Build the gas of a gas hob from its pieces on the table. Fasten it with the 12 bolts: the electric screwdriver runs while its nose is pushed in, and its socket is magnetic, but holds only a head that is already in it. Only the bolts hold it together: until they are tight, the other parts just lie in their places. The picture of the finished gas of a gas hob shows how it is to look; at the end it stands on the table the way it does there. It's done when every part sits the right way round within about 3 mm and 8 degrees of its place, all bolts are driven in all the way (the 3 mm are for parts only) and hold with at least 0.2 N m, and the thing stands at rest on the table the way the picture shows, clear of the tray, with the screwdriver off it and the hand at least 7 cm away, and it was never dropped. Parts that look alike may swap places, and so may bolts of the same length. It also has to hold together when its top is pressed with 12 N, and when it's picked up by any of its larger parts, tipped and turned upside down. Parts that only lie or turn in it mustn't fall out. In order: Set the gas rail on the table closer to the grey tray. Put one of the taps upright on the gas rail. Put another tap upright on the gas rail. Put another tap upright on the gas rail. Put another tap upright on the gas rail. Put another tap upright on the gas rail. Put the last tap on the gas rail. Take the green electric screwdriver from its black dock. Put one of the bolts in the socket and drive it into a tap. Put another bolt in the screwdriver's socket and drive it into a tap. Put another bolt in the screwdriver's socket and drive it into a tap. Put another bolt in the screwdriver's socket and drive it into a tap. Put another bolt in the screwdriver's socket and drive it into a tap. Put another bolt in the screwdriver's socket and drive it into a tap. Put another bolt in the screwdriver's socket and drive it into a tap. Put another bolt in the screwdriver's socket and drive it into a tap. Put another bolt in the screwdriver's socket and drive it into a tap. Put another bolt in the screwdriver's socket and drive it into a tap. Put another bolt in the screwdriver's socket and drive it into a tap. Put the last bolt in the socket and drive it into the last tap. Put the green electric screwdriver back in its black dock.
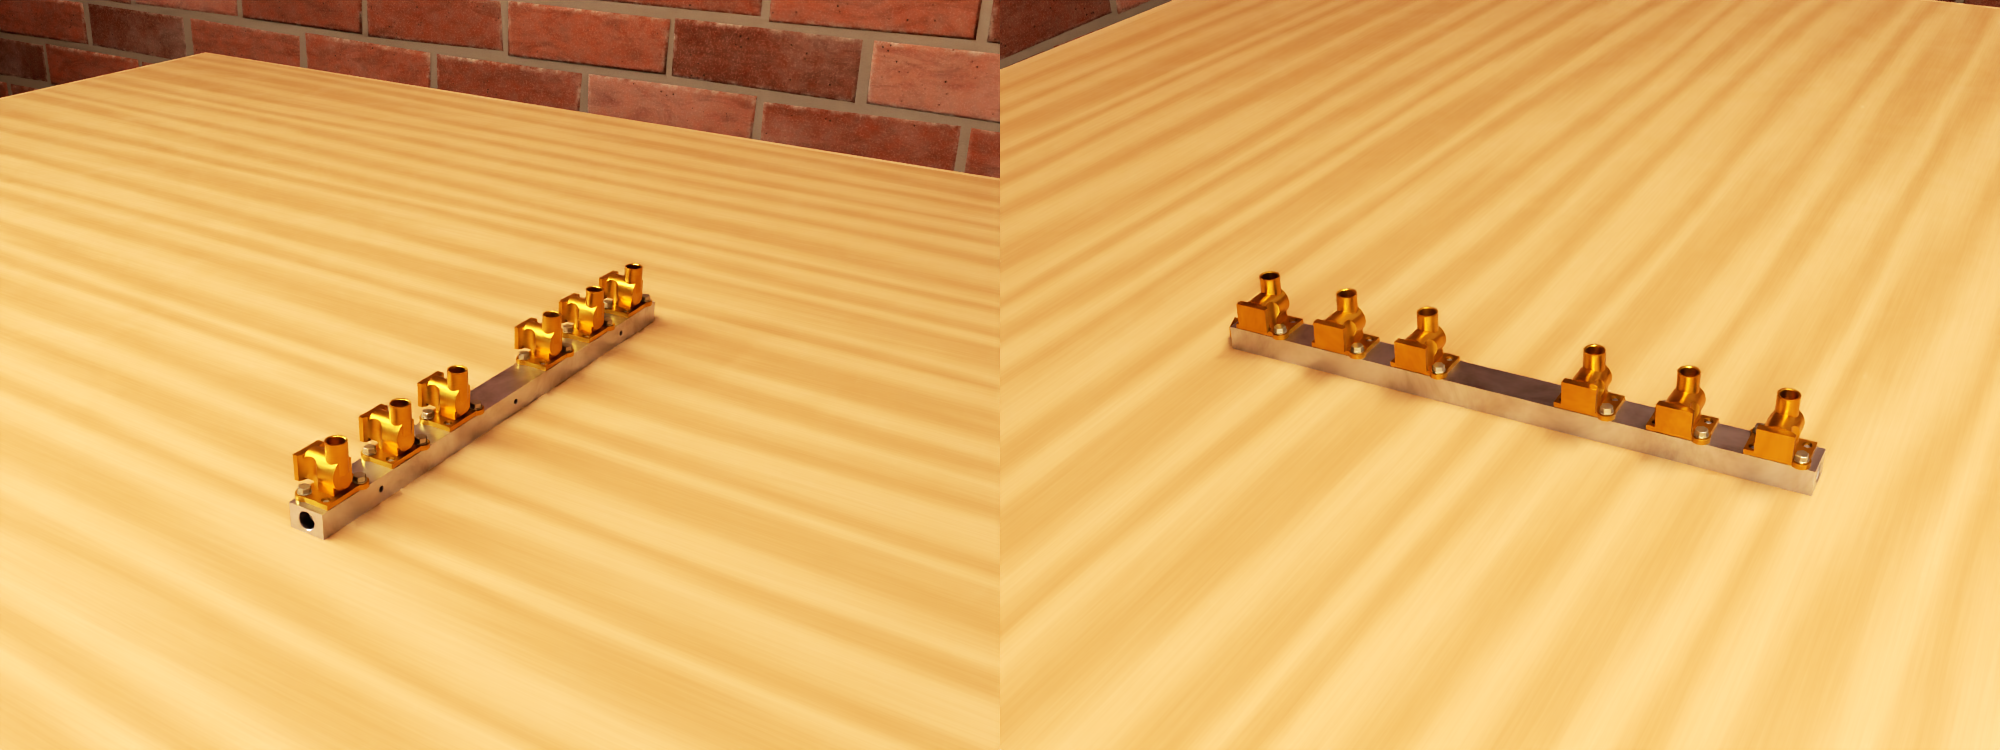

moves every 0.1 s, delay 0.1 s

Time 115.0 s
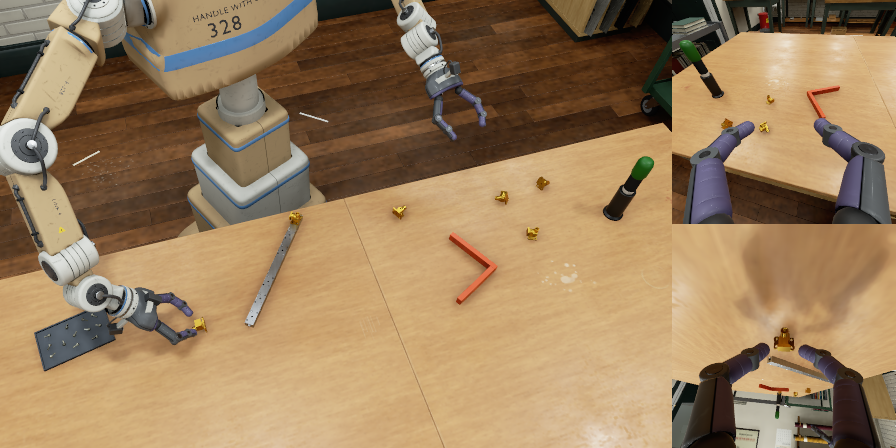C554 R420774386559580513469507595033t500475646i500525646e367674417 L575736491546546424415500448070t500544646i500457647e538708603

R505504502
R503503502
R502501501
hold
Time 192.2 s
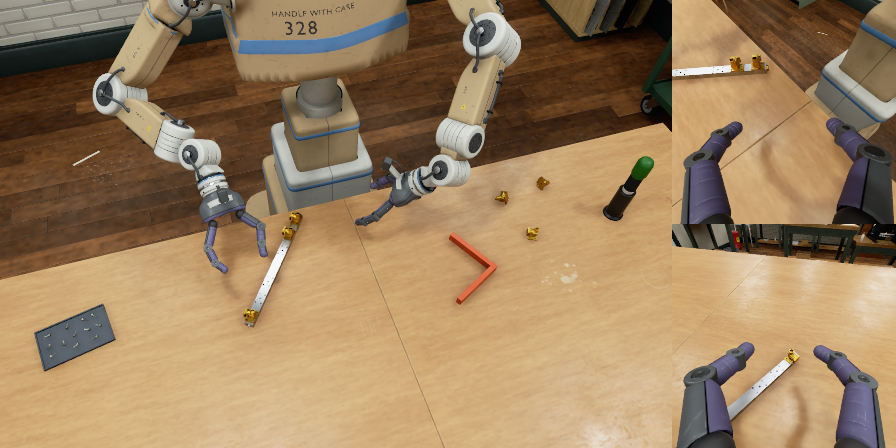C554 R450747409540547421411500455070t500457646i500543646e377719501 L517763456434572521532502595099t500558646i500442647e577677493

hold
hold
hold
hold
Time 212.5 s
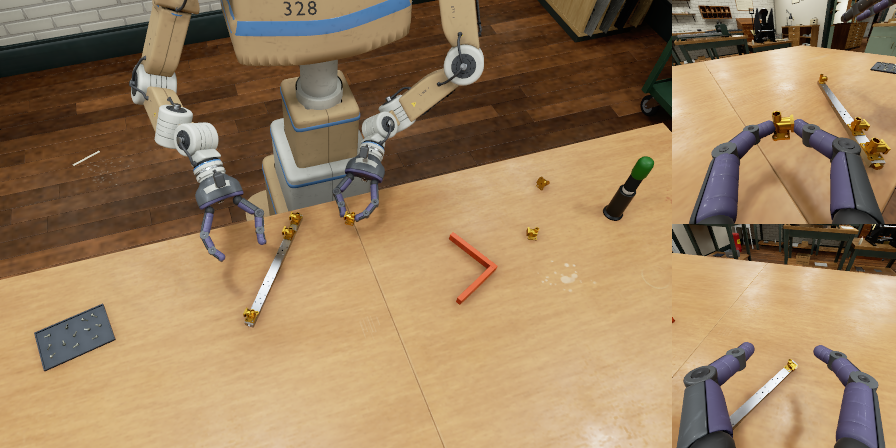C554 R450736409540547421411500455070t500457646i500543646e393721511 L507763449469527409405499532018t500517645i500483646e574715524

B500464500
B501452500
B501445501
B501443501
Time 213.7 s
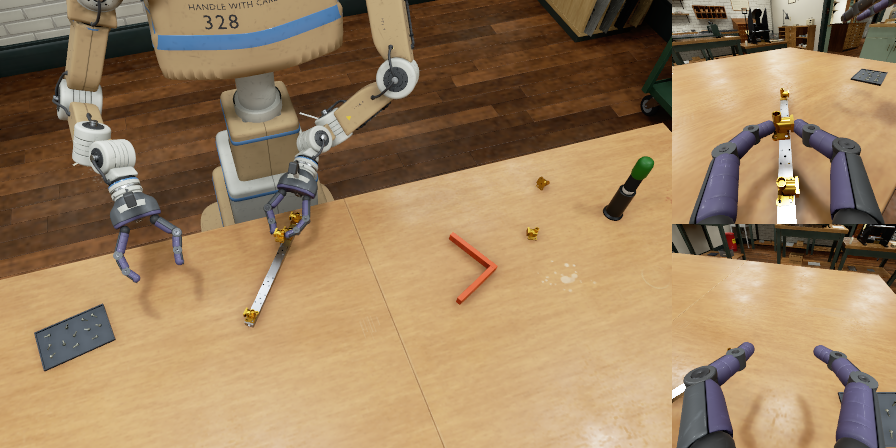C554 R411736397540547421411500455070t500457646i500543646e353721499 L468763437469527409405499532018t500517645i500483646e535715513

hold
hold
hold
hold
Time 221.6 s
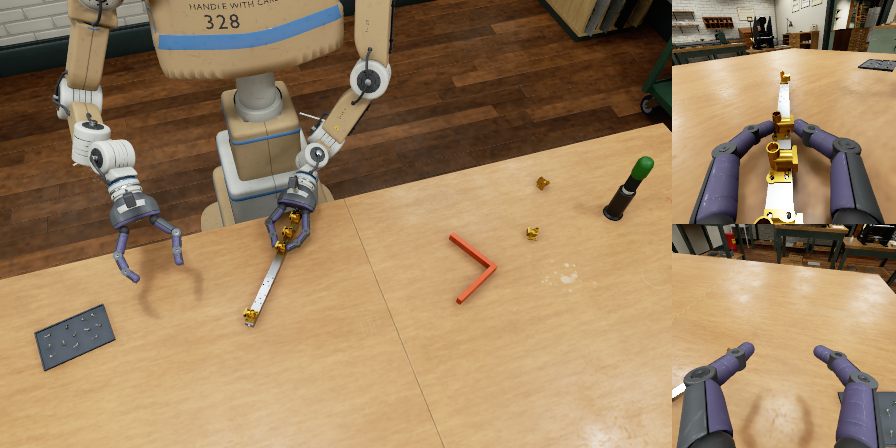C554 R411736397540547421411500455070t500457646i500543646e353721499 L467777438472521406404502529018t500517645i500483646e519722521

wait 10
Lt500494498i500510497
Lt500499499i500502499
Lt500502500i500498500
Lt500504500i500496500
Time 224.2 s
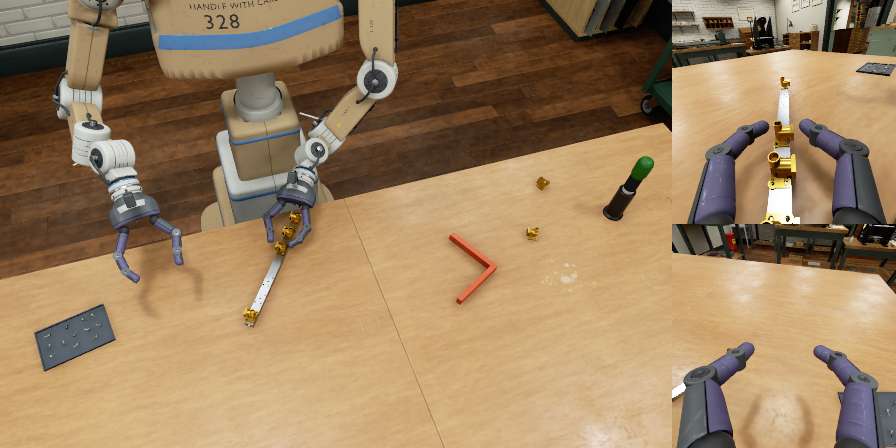C554 R411736397540547421411500455070t500457646i500543646e353721499 L467772438472522406404502529035t500526646i500475647e523721520

L503482507
L502490505
Lt500502500
hold
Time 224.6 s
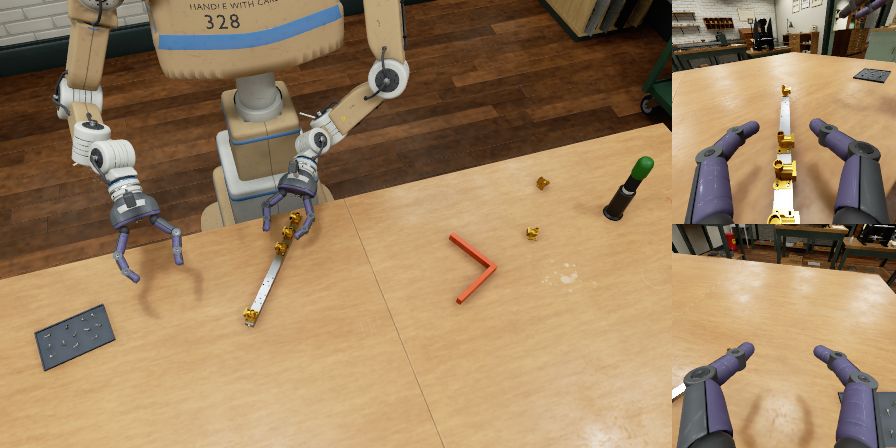C554 R411736397540547421411500455070t500457646i500543646e353721499 L468766440472521406404502529059t500539646i500462647e530720519

L500498501
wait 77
L501495502
L500491502
L500490501
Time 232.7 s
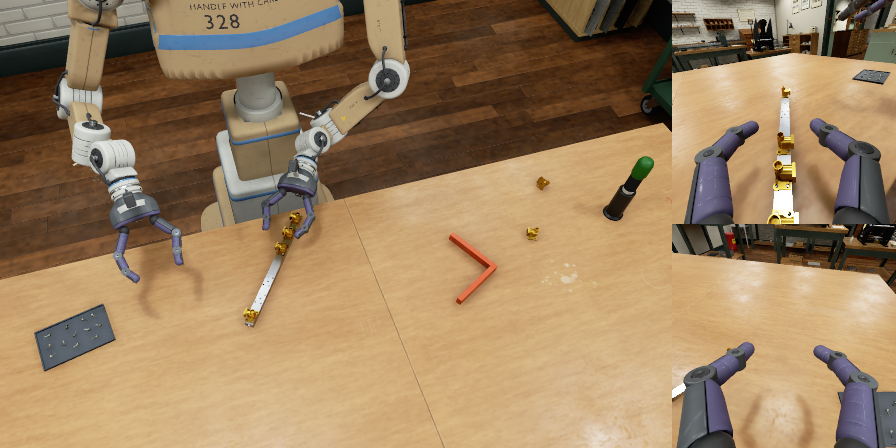C554 R411736397540547421411500455070t500457646i500543646e353721499 L468765440472521406404502529060t500539646i500462647e530719519

L501490501
L501493501
hold
hold
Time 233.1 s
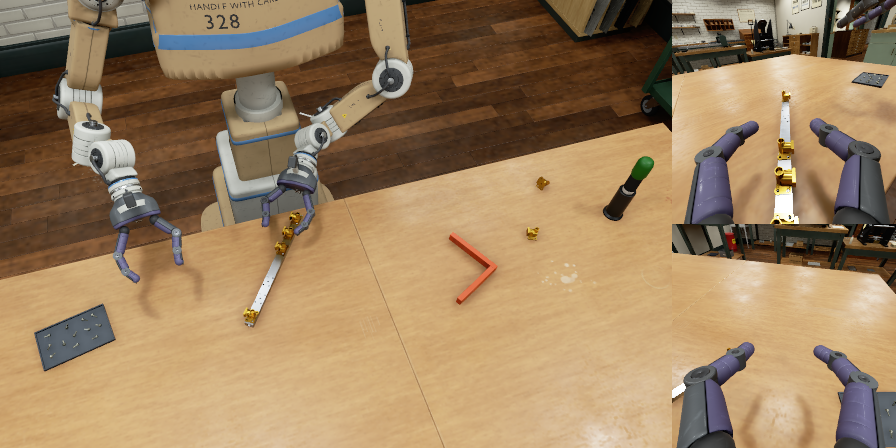C554 R411736397540547421411500455070t500457646i500543646e353721499 L468762440472521406404502529060t500539646i500462647e532719518

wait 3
B500506500
B500515500
B500526500
B500536500
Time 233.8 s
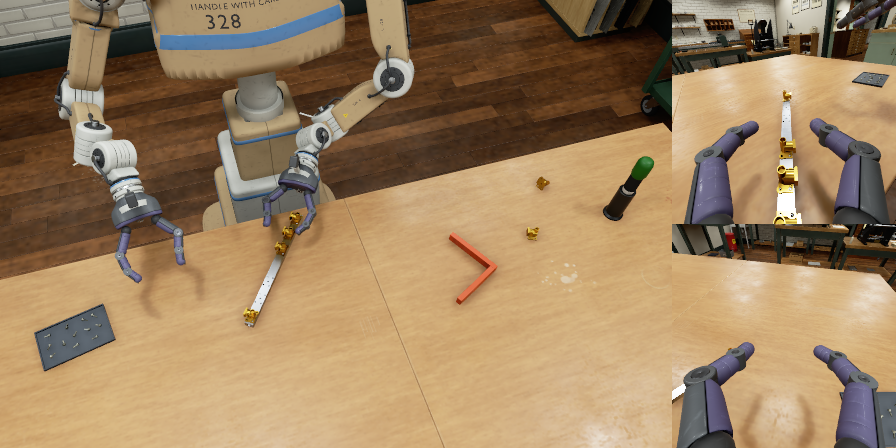C554 R412736398540547421411501455070t500457646i500543646e356721500 L470762441472521406404502529060t500539646i500462647e535719519

B499546501
B499554501
B500560501
B500567500
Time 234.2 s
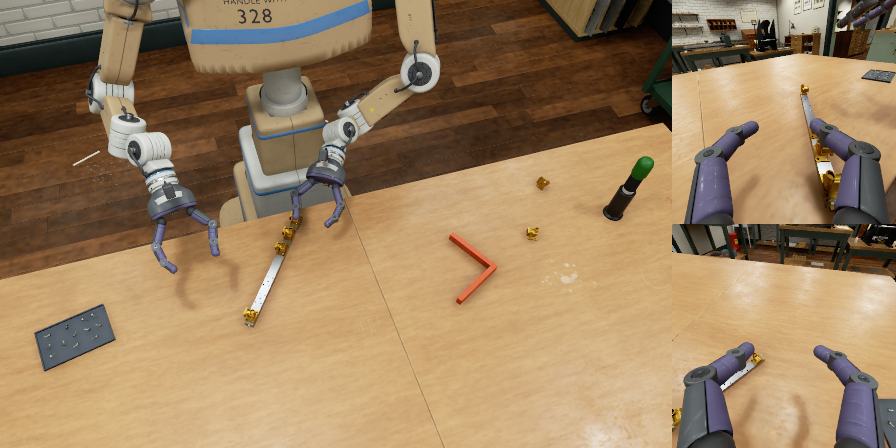C554 R431736403540547421411500455070t500457646i500543646e373721505 L488762446472521406404502529060t500539646i500462647e552719524

B499570500
B499571501
B499571501
B500569501
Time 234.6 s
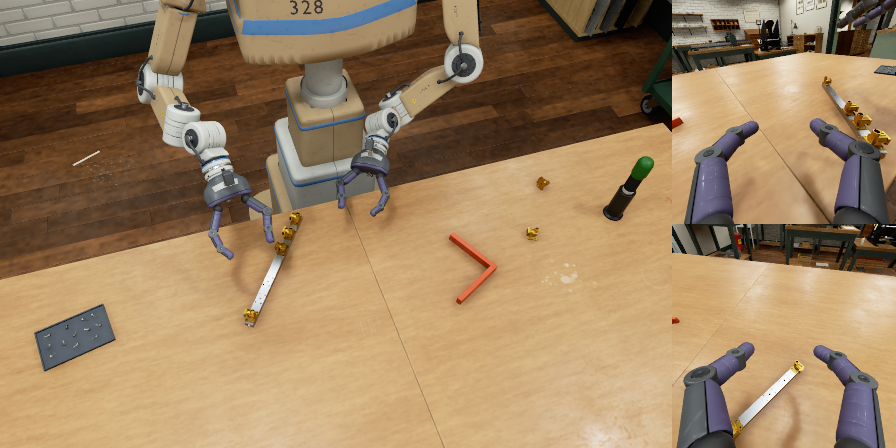C554 R458736411540547421411500455070t500457646i500543646e400721513 L515762455472521406404502529060t500539646i500462647e579719532

B500565501
B499563500
B499555500
B500548501
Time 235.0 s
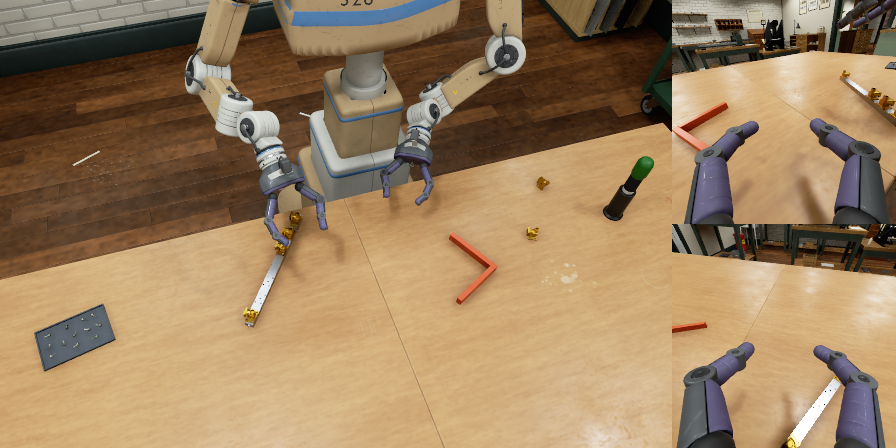C554 R484736419540547421411500455070t500457646i500543646e426721521 L541762462472521406404502529060t500539646i500462647e604719540

B500538501
B500527500
B500517500
hold
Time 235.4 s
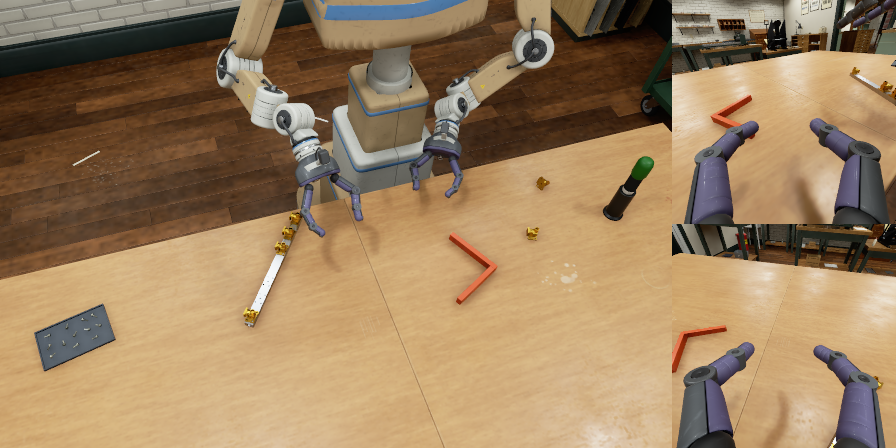C554 R500736424540547421411500455070t500457646i500543646e442721525 L557762467472521406404502529060t500539646i500462647e620719545

hold
hold
hold
hold
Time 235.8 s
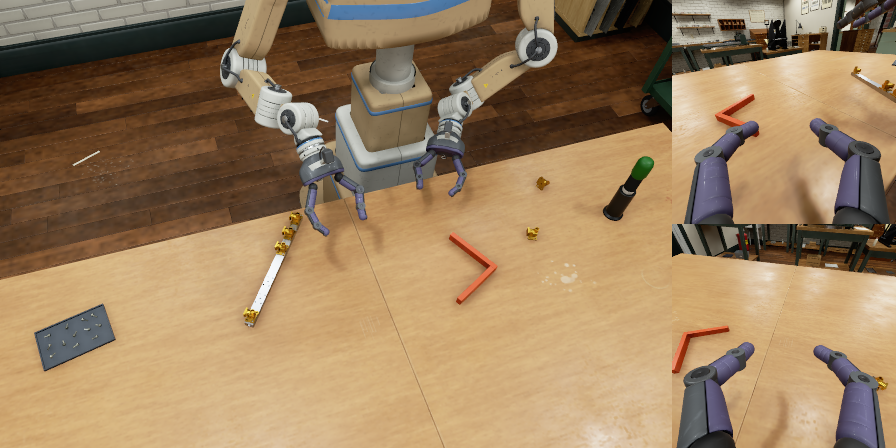C554 R501736424540547421411500455070t500457646i500543646e443721526 L559762468472521406404502529060t500539646i500462647e622719546

hold
hold
hold
hold
hold
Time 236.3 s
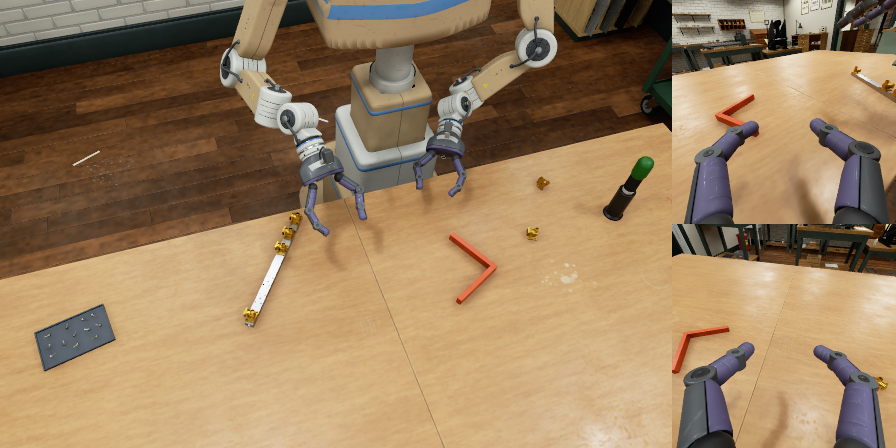C554 R501736424540547421411500455070t500457646i500543646e443721526 L559762468472521406404502529060t500539646i500462647e622719546

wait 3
L505498503500501500500
L511497505500502500500
L523494509501505500500
L534492512501507499500t500499500i500501500
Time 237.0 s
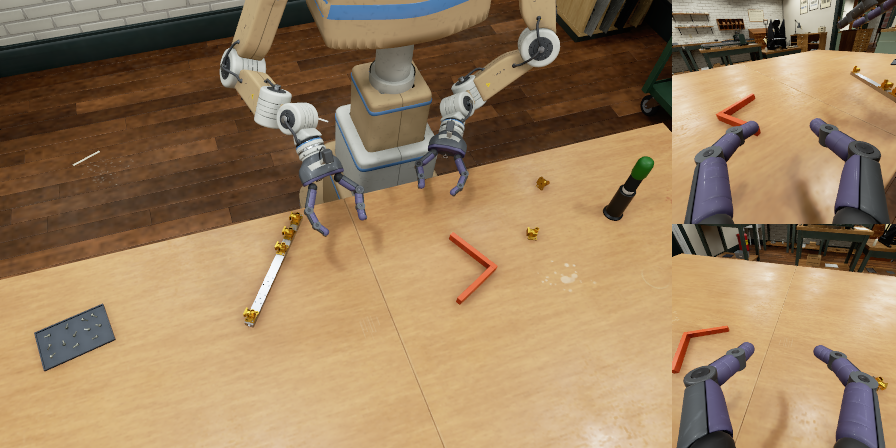C554 R501736424540547421411500455070t500457646i500543646e443721526 L560762469471522407405502530060t500539646i500462647e625718546

L543492515501509499500t500495500i500505500e552476502
L547493517501510499500
L549495517502510499500t500495500i500505500
L550497517502510499500t500495500i500505500e546471520
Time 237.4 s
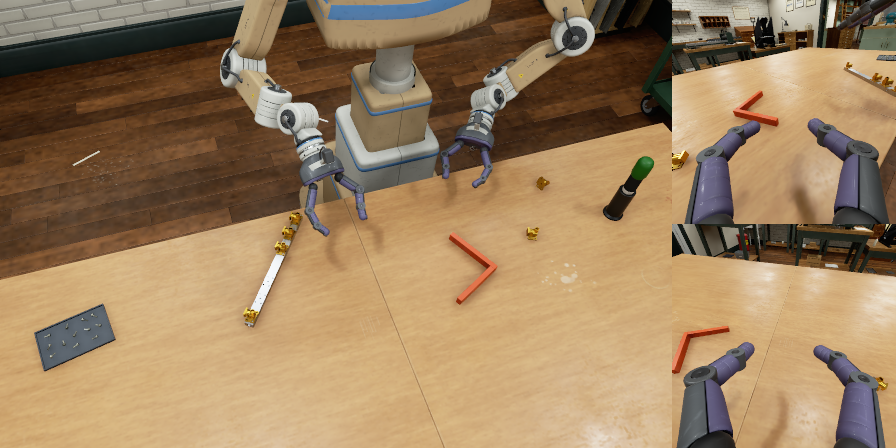C554 R502736424540547421411500455070t500457646i500543646e443721526 L576759474461524411409503540053t500535646i500465647e645709547

L549499517501511500500t500498500
L549502518501511500500t500494499i500509498e532476525
L549506518501511500500t500490498i500515496
L548509517501510499500t500488497i500516495e518485522
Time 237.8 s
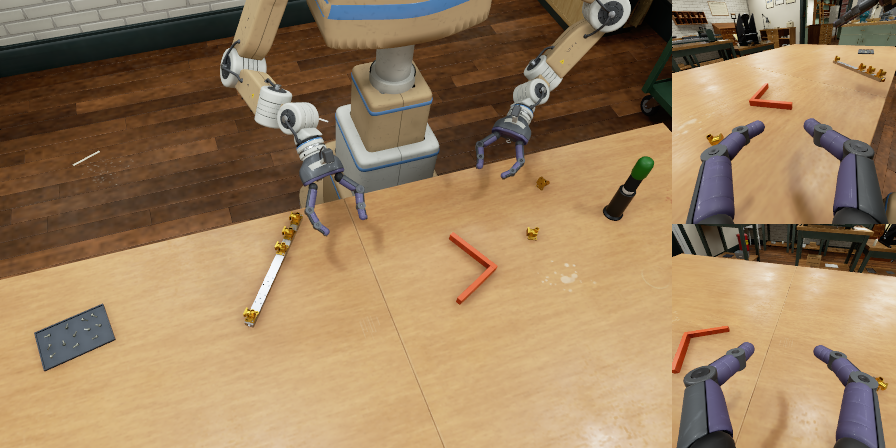C554 R502736424540547421411500455070t500457646i500543646e443721526 L596759481449526418415502553044t500531646i500470647e662698556

L546512516501510499500t500502501i500496501
L545514516501510499500
L544517516501510500500
L544520515501510500500
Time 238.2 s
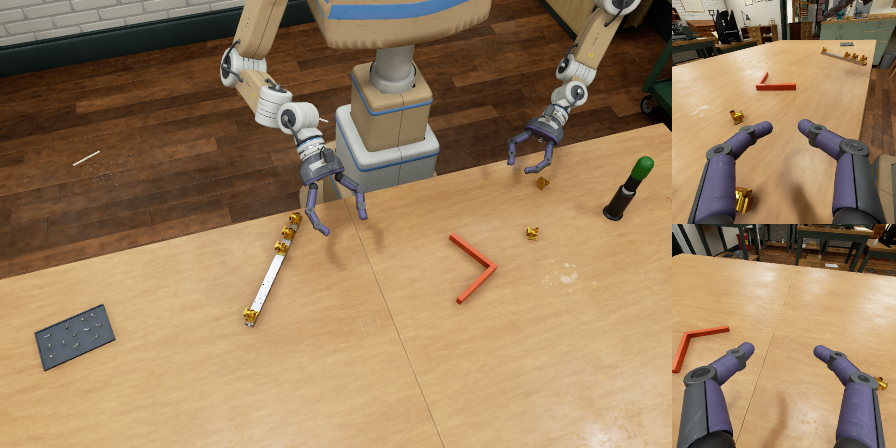C554 R502736424540547421411500455070t500457646i500543646e443721526 L616765487438528426424502565034t500527646i500476645e667694563

L541521515501509499500e486522508
L539520515501509499500e481526506
L534517514501507499500
L522512509500505500500
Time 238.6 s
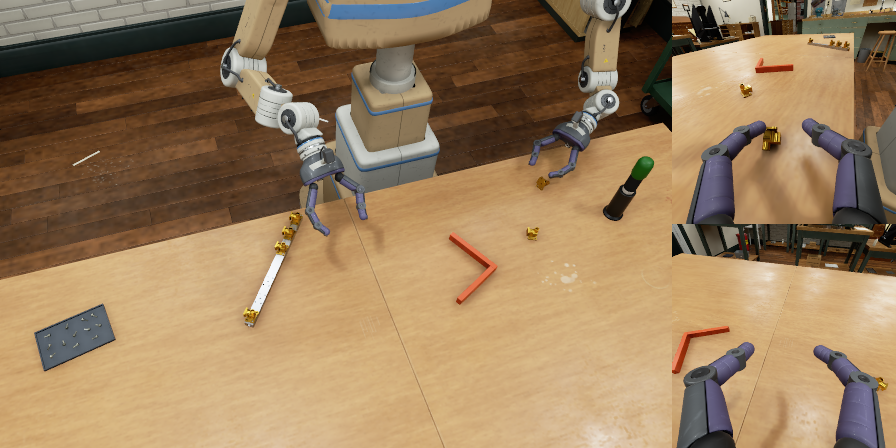C554 R502736424540547421411500455070t500457646i500543646e443721526 L634773493429529436433501575041t500529646i500471646e662701566

L511506504
hold
L499499500
hold
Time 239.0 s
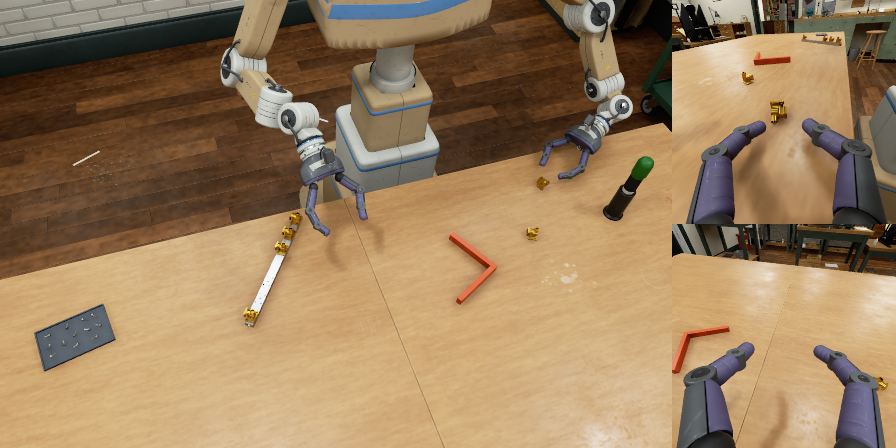C554 R502736424540547421411500455070t500457646i500543646e443721526 L640777496426529439437501577042t500529646i500471646e655708564

hold
hold
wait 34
L499499499
L498499498
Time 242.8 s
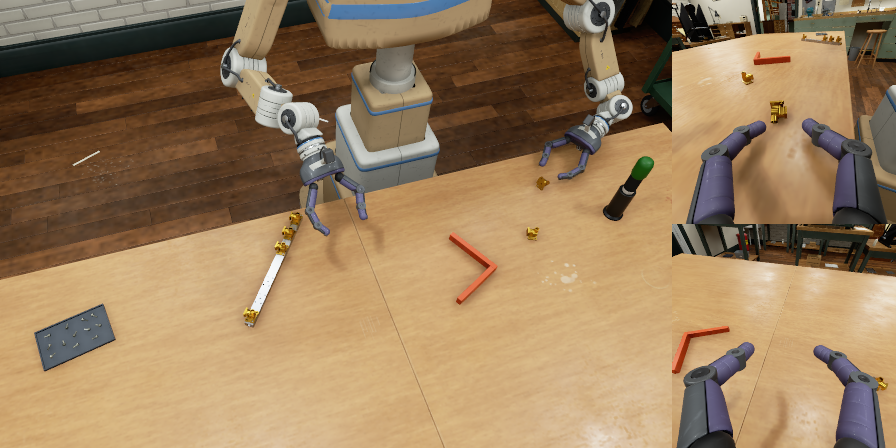C554 R502736424540547421411500455070t500457646i500543646e443721526 L640777496426529439437501577042t500529646i500471646e655708564

L495500495
L493500492
L491501490
L491502490
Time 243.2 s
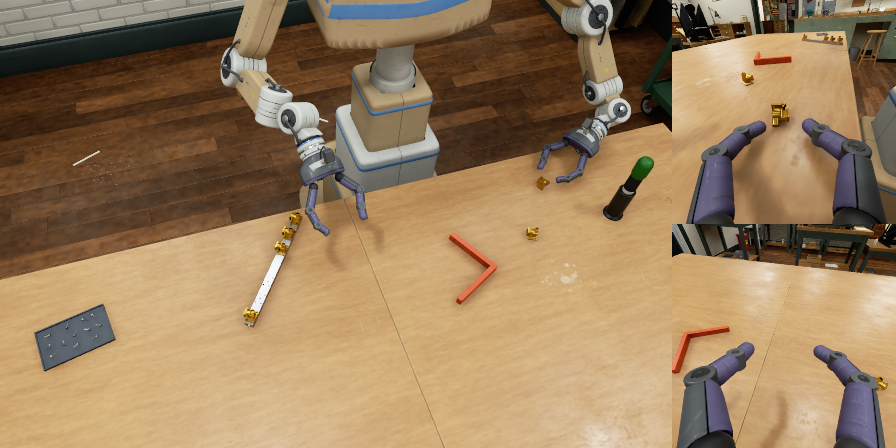C554 R502736424540547421411500455070t500457646i500543646e443721526 L638778493426529439437501577042t500529646i500471646e654709562

L491502491
L492501493
L493501495
L494501496
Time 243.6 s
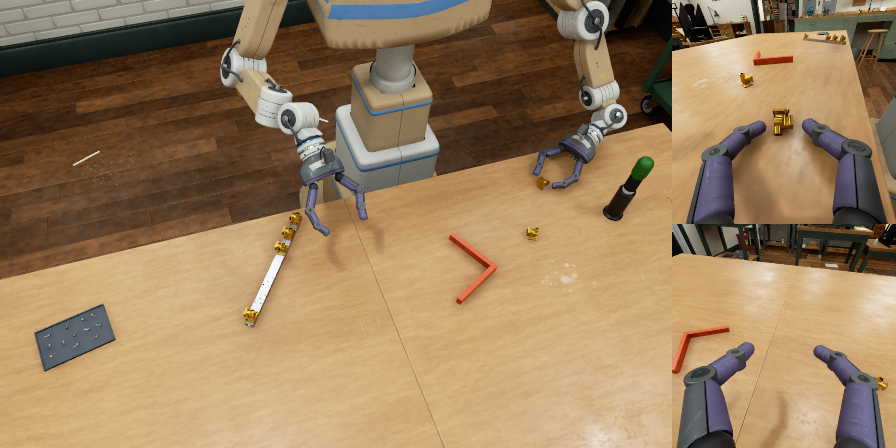C554 R502736424540547421411500455070t500457646i500543646e443721526 L635779489426529439437501577042t500529646i500471646e651710559

L495500497
L496499498
hold
hold
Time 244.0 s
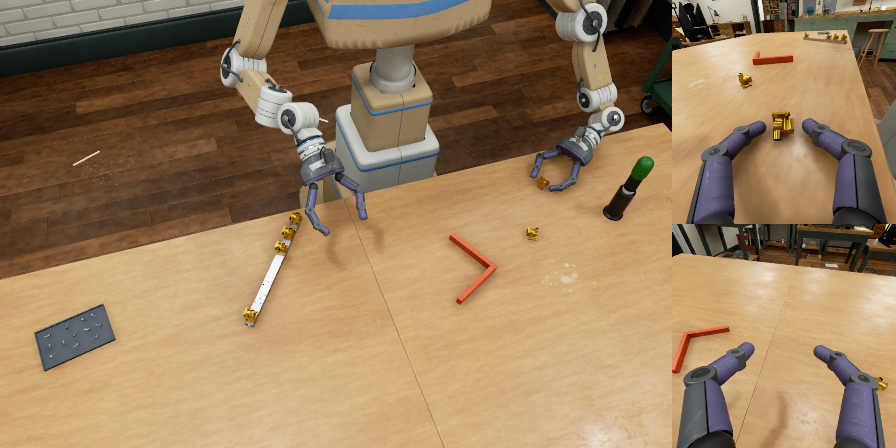C554 R502736424540547421411500455070t500457646i500543646e443721526 L633780488426529439437501577042t500529646i500471646e650710558

L499499501
hold
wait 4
Lt500495500i500505500
hold
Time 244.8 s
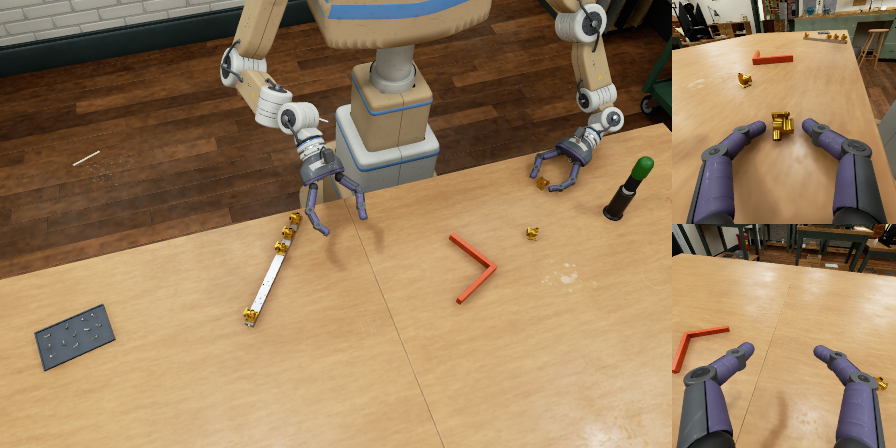C554 R502736424540547421411500455070t500457646i500543646e443721526 L633780488426529439437501577042t500529646i500471646e649711558

Lt500495500
hold
Lt500495499i500507499
L499497501t500491497i500512497
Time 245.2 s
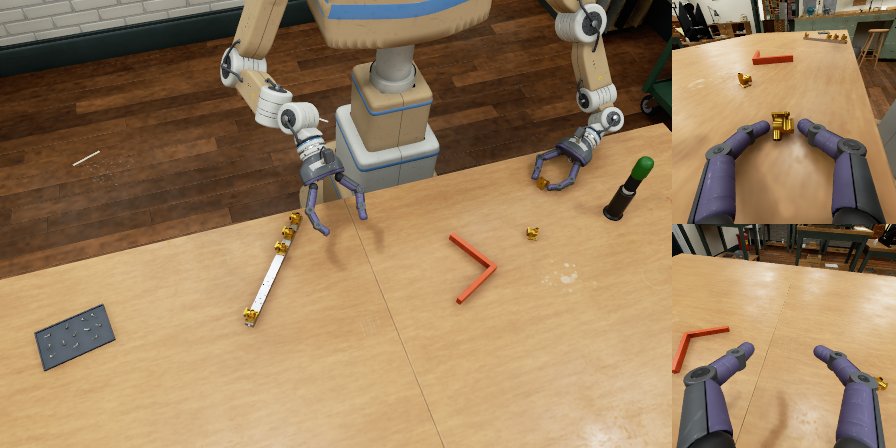C554 R502736424540547421411500455070t500457646i500543646e443721526 L633780488426529439437501577031t500524646i500476646e649711558

hold
Lt500491497i500513496
Lt500491498i500512496
Li500513496
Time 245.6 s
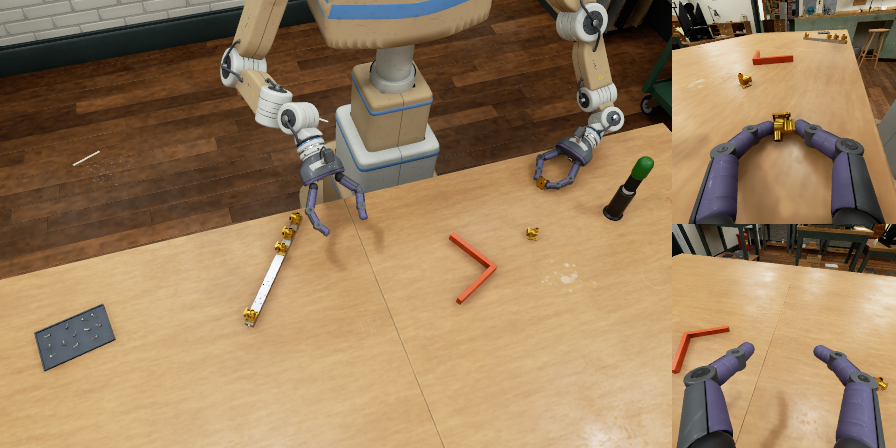C554 R502736424540547421411500455070t500457646i500543646e443721526 L633780488426530439437501577019t500519645i500482645e650710558

hold
Lt500490497i500513496
Li500514495
hold
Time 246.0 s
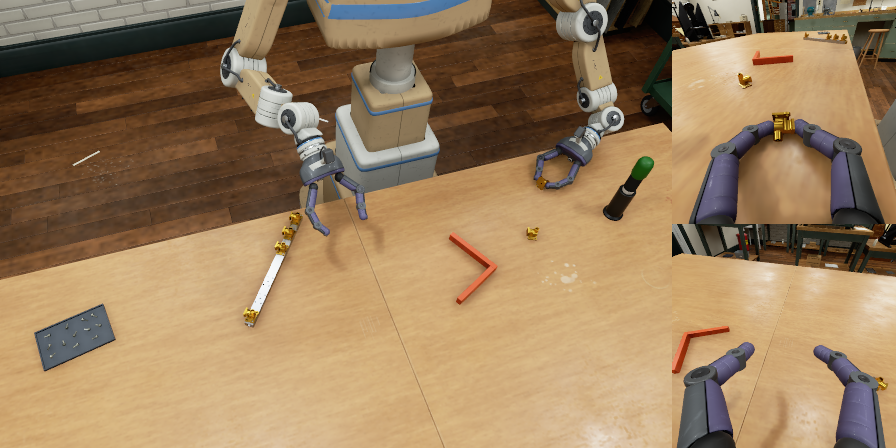C554 R502736424540547421411500455070t500457646i500543646e443721526 L633780488426529439437501577019t500518645i500482646e650710558

hold
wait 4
L500496500
L500492499501500498500e516488505
L504485493502500493500
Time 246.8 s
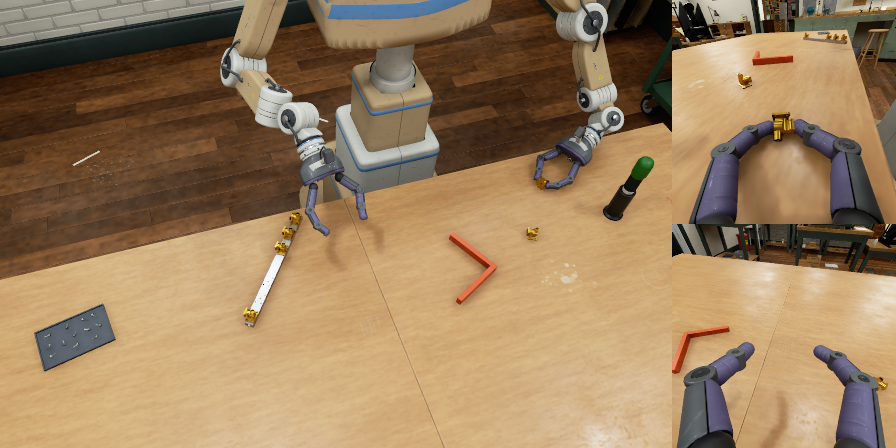C554 R502736424540547421411500455070t500457646i500543646e443721526 L633780488426529439437501577019t500518645i500482646e650710558

L508480489503499487500
L513478481505498479500e543441495
L516479477508497472500
L517479476511498467500
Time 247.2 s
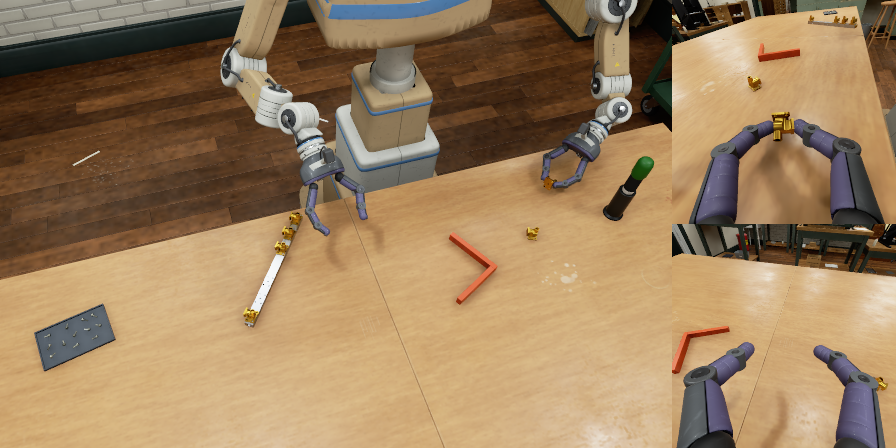C554 R502736424540547421411500455070t500457646i500543646e443721526 L636774483434544439436509576019t500517645i500482646e665694558

L517480479512499465500
L515481483514501465500
L513483487515502465500
L511487493516502466500
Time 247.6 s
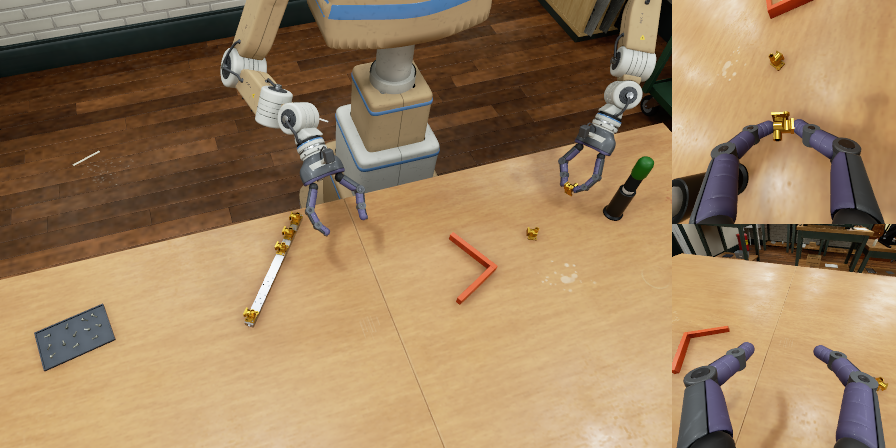C554 R502736424540547421411500455070t500457646i500543646e443721526 L644767474464577448443526578018t500517645i500482646e672672551

L509491499517503467500e479483458
L507494506519503467500
L504498513520503468500e462498451
L502500519522503469500
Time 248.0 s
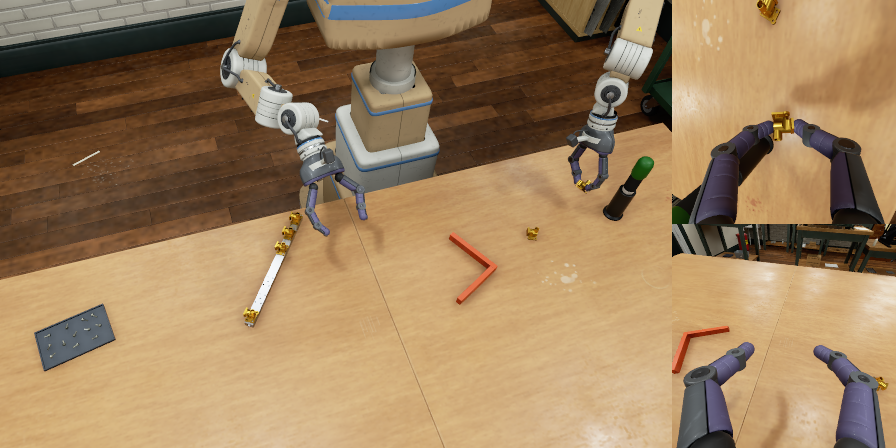C554 R502736424540547421411500455070t500457646i500543646e443722526 L650764474503595468461530587018t500517645i500482646e665663536

L499504525523502471500
L498506529523502472500
L497507531523502474500
L496506528520501479500
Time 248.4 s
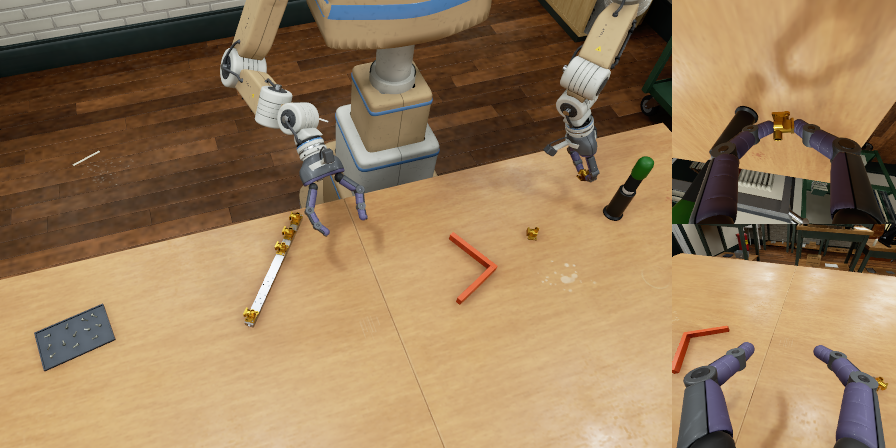C554 R502736424540547421411500455070t500457646i500543646e443721526 L653765484542591495476516596018t500517645i500482646e646666519

L496505522515500485500
L496503513508499492500
L497502507
hold
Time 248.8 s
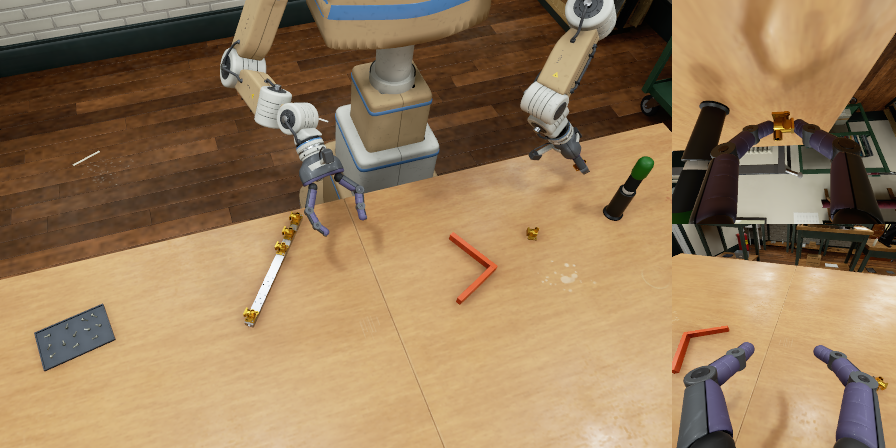C554 R501736424540547421411500455070t500457646i500543646e443721526 L652767492561578512479501598018t500517645i500482646e630674512

hold
hold
B500499500
B500491500
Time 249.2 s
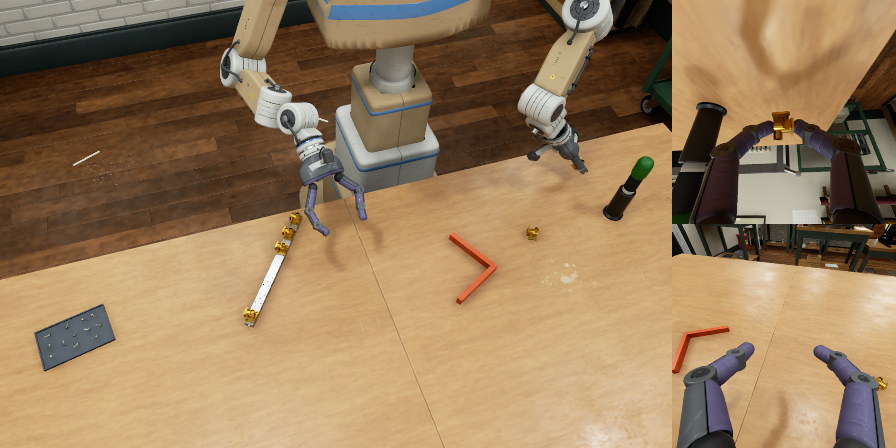C554 R501736424540547421411500455070t500457646i500543646e443721526 L652767493562578513479500598018t500517645i500482646e629675512

B499476500
L498498501500500499500 B498462500
L495496500 B498455500
B498460499
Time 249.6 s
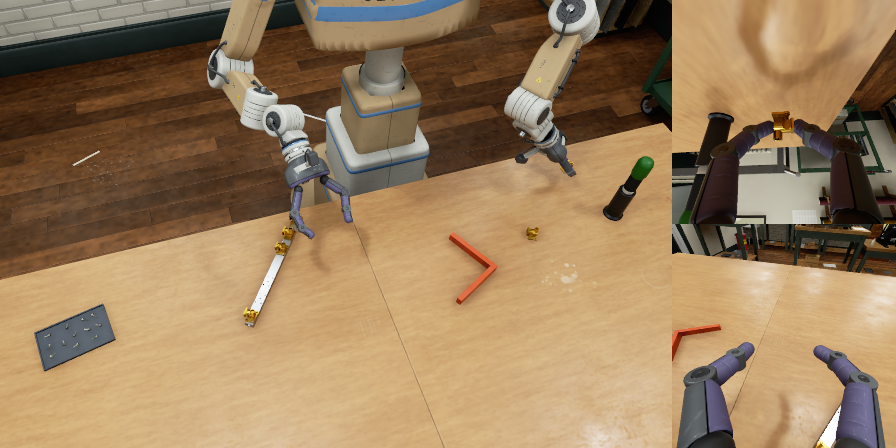C554 R491736421540547421411500455070t500457646i500543646e435721524 L642767490562577513479500598018t500517645i500482646e620675510

B498471499
hold
hold
hold
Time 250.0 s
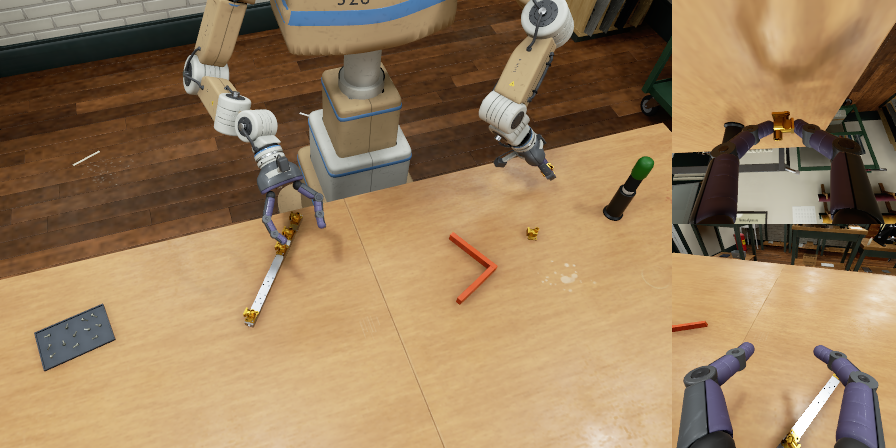C554 R481736419540547421411500455070t500457646i500543646e423721521 L631767488562577513479501598018t500517645i500482646e608675507

hold
hold
hold
hold
